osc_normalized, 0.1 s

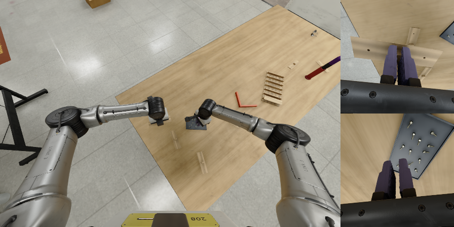R 448 -189 858, -17 4 -99, 88 45 -13, 10. L 428 60 964, 0 0 -100, 27 -96 0, 7. Base. Head 0 69. Camera 216 0 1611, 37 0 -93, 0 -100 0

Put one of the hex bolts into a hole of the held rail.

[0.050, 0.064, -0.051, 0.049, 0.002, 0.266, 0.79, 0.000, 0.000, 0.000, 0.000, 0.000, 0.000, 1.00, 0.000, 0.000, 0.000, 0.000, 0.000]
